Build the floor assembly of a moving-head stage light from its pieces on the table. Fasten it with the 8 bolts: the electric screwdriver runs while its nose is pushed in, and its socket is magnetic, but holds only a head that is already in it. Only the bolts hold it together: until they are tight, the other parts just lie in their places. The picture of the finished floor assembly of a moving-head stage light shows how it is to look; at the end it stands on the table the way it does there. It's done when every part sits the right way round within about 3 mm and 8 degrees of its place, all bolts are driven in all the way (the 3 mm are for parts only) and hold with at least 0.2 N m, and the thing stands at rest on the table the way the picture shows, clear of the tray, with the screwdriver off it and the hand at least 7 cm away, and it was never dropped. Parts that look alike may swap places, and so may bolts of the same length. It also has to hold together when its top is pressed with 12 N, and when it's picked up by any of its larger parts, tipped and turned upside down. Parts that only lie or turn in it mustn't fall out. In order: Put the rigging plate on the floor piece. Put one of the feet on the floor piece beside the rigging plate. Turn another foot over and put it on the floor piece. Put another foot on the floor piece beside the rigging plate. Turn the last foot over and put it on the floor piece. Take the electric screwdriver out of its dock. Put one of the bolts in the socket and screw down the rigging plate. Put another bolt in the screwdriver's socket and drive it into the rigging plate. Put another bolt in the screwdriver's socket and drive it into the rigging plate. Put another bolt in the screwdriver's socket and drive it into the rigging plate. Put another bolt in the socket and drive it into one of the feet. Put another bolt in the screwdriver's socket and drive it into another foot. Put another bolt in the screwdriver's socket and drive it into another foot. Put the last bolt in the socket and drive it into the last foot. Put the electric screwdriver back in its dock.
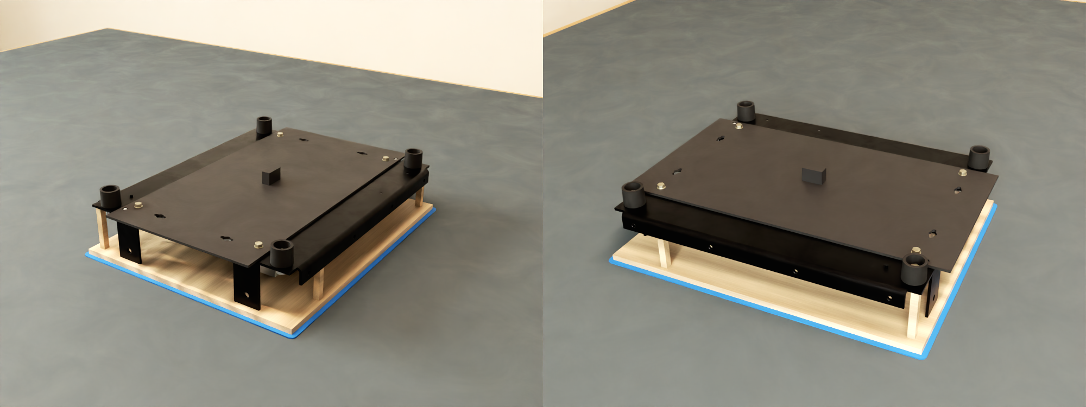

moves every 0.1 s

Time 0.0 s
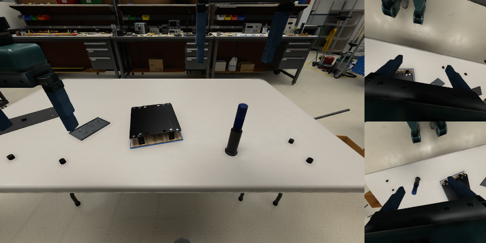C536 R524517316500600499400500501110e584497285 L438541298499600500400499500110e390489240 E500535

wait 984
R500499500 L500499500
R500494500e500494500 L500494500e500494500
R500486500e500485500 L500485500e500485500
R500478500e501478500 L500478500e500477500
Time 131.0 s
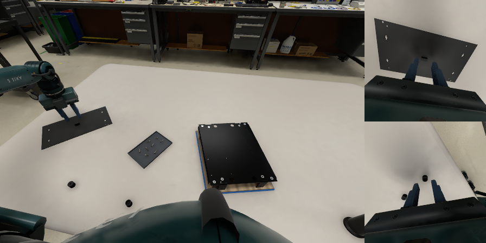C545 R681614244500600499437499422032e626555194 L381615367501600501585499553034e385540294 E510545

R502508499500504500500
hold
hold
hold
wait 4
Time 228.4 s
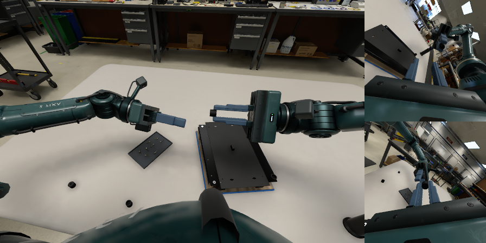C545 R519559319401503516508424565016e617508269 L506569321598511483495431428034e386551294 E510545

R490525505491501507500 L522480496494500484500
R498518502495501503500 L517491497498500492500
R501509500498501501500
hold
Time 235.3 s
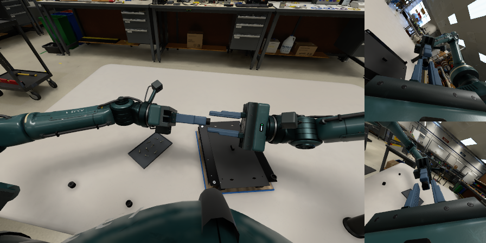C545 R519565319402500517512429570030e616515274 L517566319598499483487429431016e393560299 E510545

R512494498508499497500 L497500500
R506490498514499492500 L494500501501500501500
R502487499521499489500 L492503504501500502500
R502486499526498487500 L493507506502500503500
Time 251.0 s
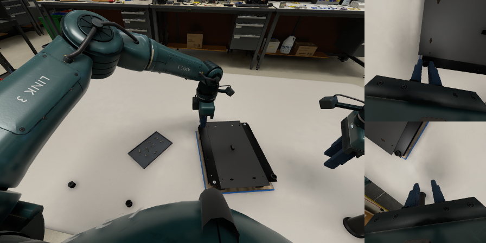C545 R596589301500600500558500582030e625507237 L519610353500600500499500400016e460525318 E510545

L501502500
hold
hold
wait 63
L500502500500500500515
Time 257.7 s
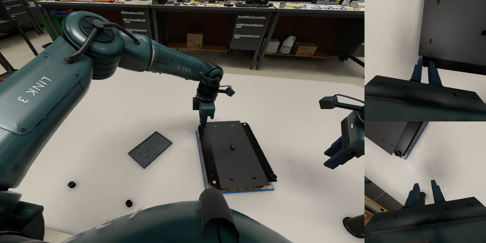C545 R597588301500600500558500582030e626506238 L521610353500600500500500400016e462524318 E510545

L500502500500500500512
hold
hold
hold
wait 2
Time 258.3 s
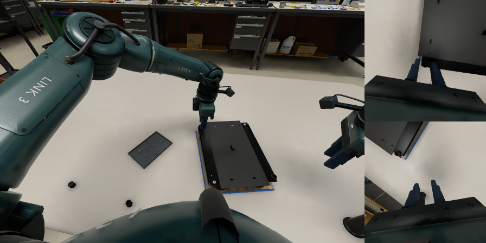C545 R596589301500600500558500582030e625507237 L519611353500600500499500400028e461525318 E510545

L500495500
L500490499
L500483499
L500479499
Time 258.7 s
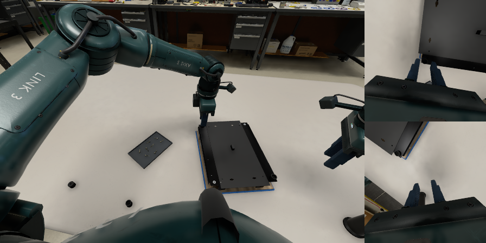C545 R596589301500600500558500582030e625507237 L519607353500600500499500400028e460522317 E510545

L500480499
L500484500
L500490501
hold
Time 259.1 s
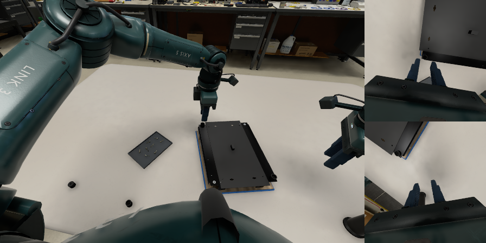C545 R596589301500600500558500582030e625507237 L519600353500600500499500400028e459519317 E510545

hold
hold
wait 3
B499504500
B496511500
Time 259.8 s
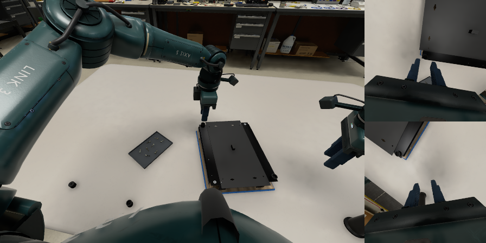C545 R595590301499600500558500582030e624507237 L519600352499600500499500400028e458519316 E510545

B493519500
B490525500
B490528499
B490527499
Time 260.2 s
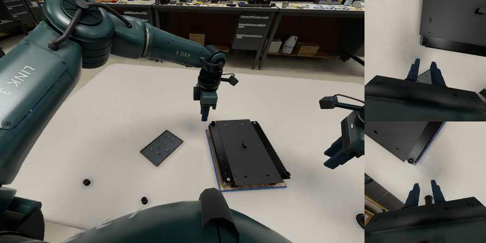C545 R597587301500600500559500581030e627504238 L521597354500600500498500400028e461516319 E510545

B492523500
B494515500
B497507500
hold
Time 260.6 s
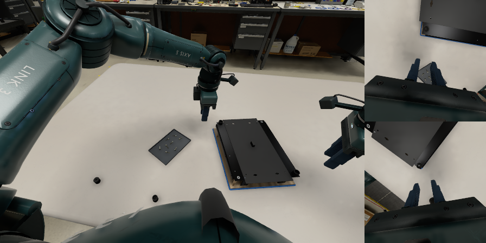C546 R594589298500600500559500581030e622506234 L518599351500600500498500400028e457518315 E510545

hold
hold
hold
hold
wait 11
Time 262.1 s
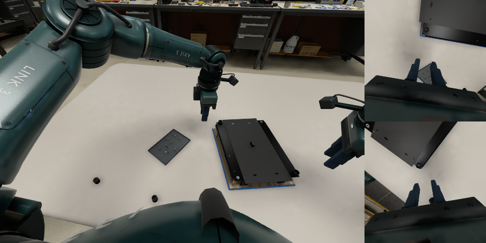C545 R595587302500600500558500581030e624505238 L519598354500600500499500400028e458517318 E510545

L499497498500500500504
L497491495
L492488487
L485490476500499500500
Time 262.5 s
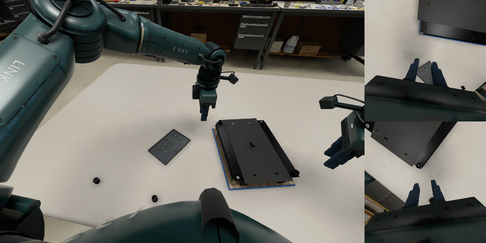C545 R595587302500600500558500581030e624505238 L517595351500600500499500400032e455513317 E510545

L480493469
L479497465500499500500
L479501463499498500500
L479504463e481483492
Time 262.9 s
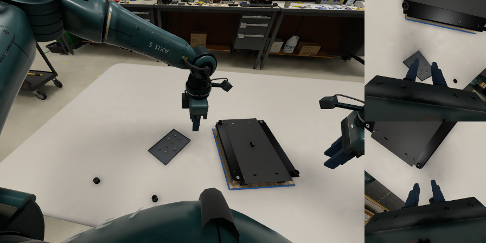C545 R595587302499600500558500581030e624505238 L508593336500600501501501400032e444504315 E510545

L477507462499499500500
L476509461499498500500
L475511461e481494495
L476512463500499500500e480500498
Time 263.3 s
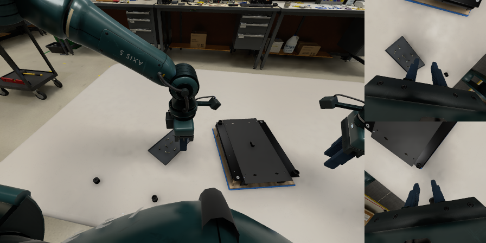C545 R595587302499600500558500581030e624505238 L498597319500600500503500400032e436499312 E510545

L475513464500498500500e479505500
L475513465499498500500e478510502
L475515466e477517504
L476517467499499500500e478523505
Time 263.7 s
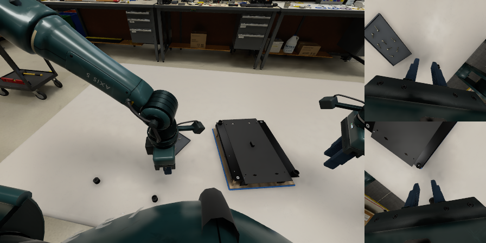C545 R595588302500600500558500581030e624505238 L487603303501600500506500400032e426504312 E510545

L477519468500498500500e481525506
L481521471e487529508
L487521477e492530509
L493518486
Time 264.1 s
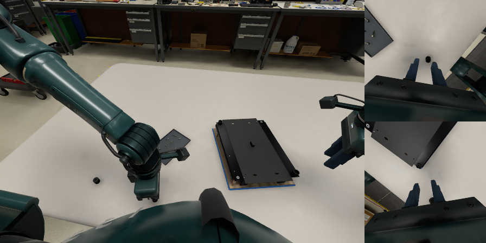C545 R595587302500600500558500581030e624505238 L478612291501600500507500400032e420515316 E510545

L497512493e498518505
L499506497
hold
hold
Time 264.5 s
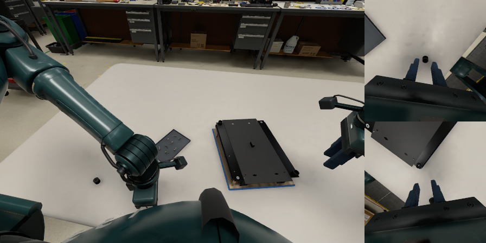C545 R595588302500600500558500581030e624505238 L478616289501600500507500400032e419521317 E510545

hold
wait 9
L500503500
L500510499
L500516499499499501500e501520504
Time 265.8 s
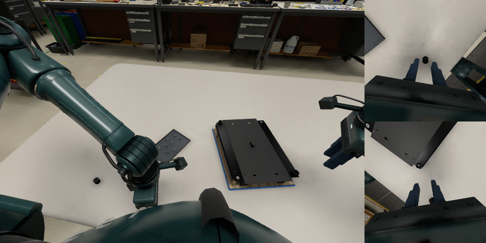C545 R595588302500600500558500581030e624505238 L477618289501600500507500400032e420523317 E510545

L501515500e498523503
L501511500500500500500
hold
hold
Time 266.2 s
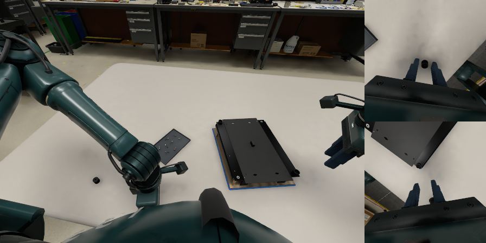C545 R595587302500600500558500581030e624505238 L478622289500600499508499400032e420528318 E510545

hold
L500500500500500500477
hold
hold
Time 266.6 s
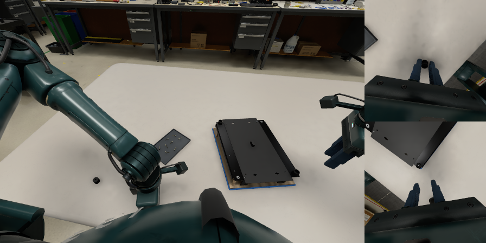C545 R595587302500600500558500581030e624505238 L478622289500600499508499400017e420528319 E510545

hold
hold
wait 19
L500498500
L501491501
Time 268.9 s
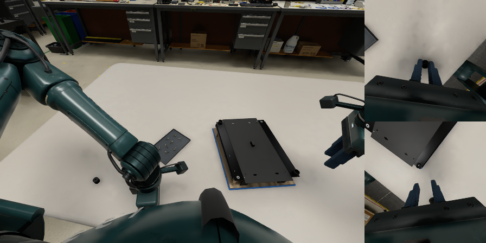C545 R595587302500600500558500581030e624505238 L478621289500600499508499400016e420528318 E510545

L504484501
L515478503500501500500
L527476505
L535479509500501500500
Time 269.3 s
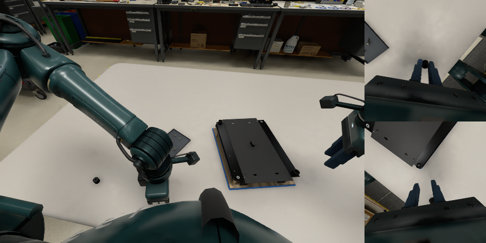C545 R595587302500600500558500581030e624505238 L486611291500600499507499400016e424522319 E510545

L540482511500502500500
L543484510
L543486509500502499500
L543487508500502499500e535495501
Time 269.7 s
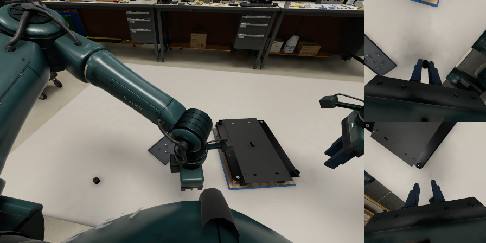C545 R595587302500600500558500581030e624505238 L505604295500600499504499400016e439520320 E510545

L543488508500502499500
L543490508
L544493507500502500500
L544496507
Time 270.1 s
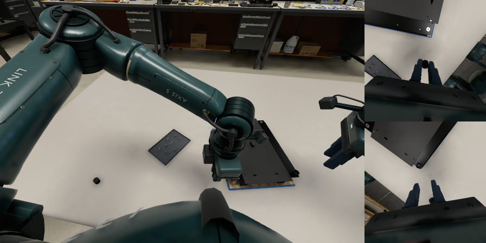C545 R595588302500600500558500581030e624505238 L525601298500600499501499400016e455521319 E510545

L543499508501502499500
L539504508
L532510506
L519514504
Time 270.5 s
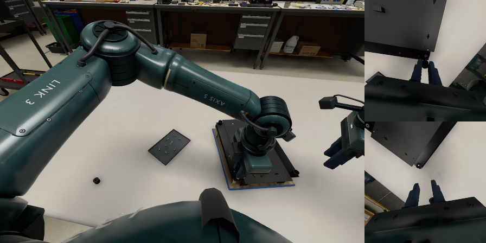C545 R595588302500600500558500581030e624505238 L540604300500600499500499400016e469525317 E510545

L508515502
L502509501
L500503501500501500500
hold
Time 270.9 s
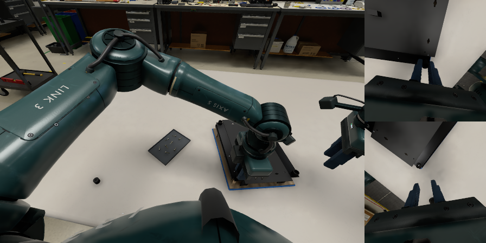C545 R595588302500600500558500581030e624505238 L541607301500600499499499400016e471528316 E510545

hold
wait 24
L500502499
L500505499
L500506499500500501500
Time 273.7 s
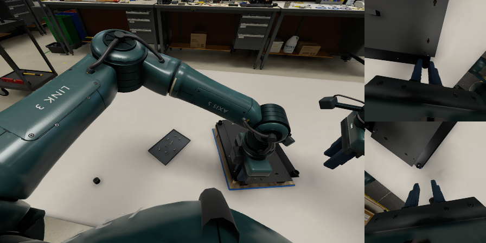C545 R595588302500600500558500581030e624505238 L541608301500600499499499400016e472528316 E510545

L500505499
L500505499
L501506499
L501505499
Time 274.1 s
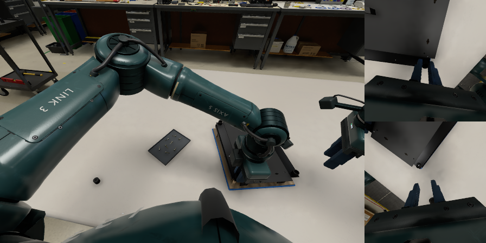C545 R595588302500600500558500581030e624505238 L541610300499600499499499400016e472530316 E510545

L500500500
hold
hold
hold
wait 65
